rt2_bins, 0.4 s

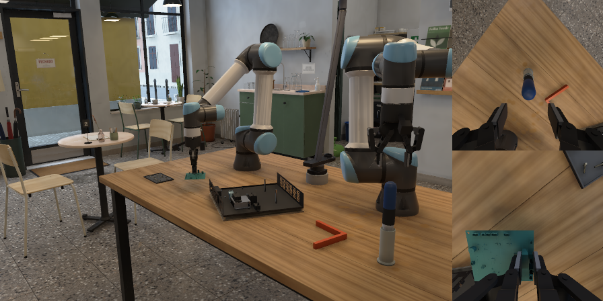R 442 -357 90, 0 0 -100, -60 -80 0, 15. L 453 601 300, 0 0 -100, 68 -73 0, 60. Camera 1423 1109 567, -61 -76 -22, -78 63 -3

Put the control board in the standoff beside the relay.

0 129 179 159 127 129 229 235 128 128 128 128 128 128 76
